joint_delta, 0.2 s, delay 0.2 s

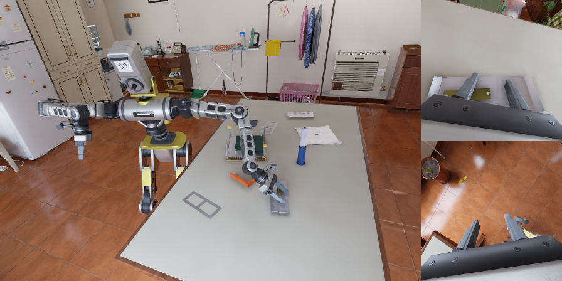R joints 121 52 -99 122 -80 104 -53, 372 -234 275, 15 -26 -95, -86 -50 0, 56. L joints 58 84 -96 79 -154 50 111, 363 720 19, 24 75 -61, 95 -31 -1, 60. Torso joints 356. Base. Camera 1241 563 873, -84 -16 -52, -13 99 -9

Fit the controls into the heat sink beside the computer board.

L496506501520497509510500 B500500500
